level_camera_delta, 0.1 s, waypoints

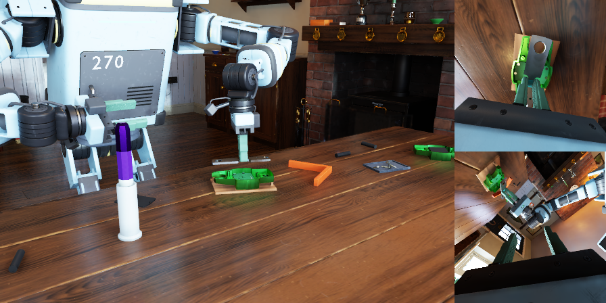R -207 181 941, 82 0 58, -50 -50 71, 56. L 42 321 1077, 4 100 -2, -10 2 100, 11. Base. Camera 405, 0 28 96, 100 0 0

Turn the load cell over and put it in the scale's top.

R501500500500500501500 L504504503502493505489
